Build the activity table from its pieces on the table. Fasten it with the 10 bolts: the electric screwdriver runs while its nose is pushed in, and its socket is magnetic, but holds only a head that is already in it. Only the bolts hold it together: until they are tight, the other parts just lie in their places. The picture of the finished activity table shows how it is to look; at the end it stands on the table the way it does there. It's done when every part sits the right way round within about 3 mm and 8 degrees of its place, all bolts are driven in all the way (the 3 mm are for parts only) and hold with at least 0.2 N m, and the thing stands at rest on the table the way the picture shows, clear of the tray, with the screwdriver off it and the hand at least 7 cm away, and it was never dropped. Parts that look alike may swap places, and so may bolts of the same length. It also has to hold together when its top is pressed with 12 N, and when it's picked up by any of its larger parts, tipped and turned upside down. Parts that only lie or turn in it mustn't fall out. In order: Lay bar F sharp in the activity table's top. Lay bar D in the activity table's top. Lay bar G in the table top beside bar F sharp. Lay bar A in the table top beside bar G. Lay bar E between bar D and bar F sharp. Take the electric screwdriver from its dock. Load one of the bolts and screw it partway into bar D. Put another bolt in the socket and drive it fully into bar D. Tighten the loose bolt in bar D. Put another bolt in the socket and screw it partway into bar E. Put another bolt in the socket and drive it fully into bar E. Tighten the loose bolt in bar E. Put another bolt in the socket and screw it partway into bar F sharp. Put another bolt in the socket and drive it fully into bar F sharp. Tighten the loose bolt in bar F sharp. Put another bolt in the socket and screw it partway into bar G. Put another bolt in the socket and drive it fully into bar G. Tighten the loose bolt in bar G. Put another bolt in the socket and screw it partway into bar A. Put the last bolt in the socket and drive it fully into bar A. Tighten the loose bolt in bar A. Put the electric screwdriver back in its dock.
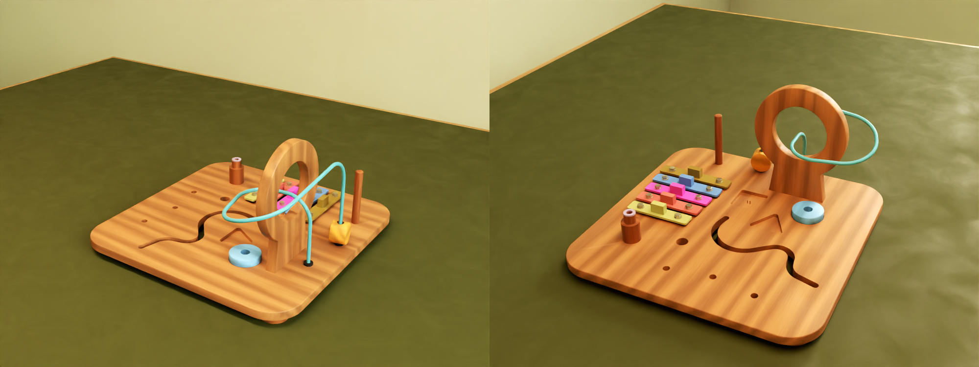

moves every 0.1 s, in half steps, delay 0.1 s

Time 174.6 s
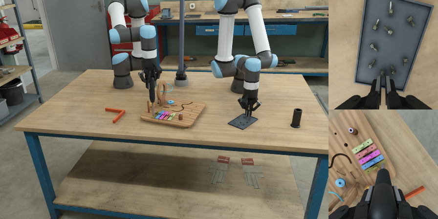C528 R474652602499600502418500443031 L605700596500600501418500557006

R500502500 L499506498
L499506498
R499502503 L500504500
hold
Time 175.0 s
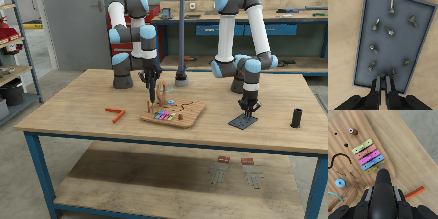C528 R474652602499600502418500443031 L605701596500600501418500557006

L500502500
hold
hold
hold
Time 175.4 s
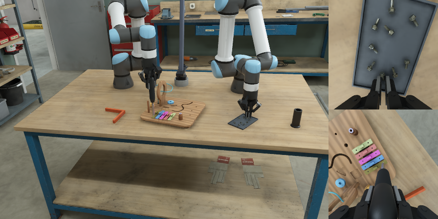C528 R474652602499600501418500443031 L605701596500600501418500557006

hold
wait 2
L500500500500500500494
hold
hold
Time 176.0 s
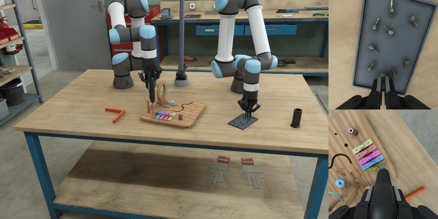C528 R474652602499600501418500443031 L605701596500600501418500557003

hold
R498502501
hold
R497502499
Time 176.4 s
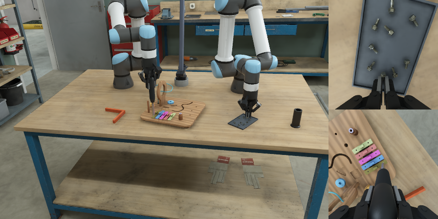C528 R473652602499600501418500443031 L605701596500600501418500557003

R498502501
hold
hold
R500502500
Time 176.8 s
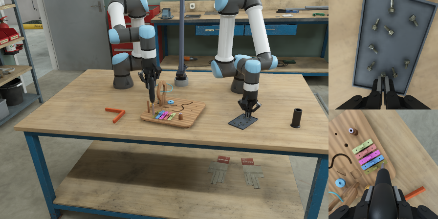C528 R473652602500600501418500443031 L605701596500600501418500557003

R502502499
hold
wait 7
R501502502
R499502503
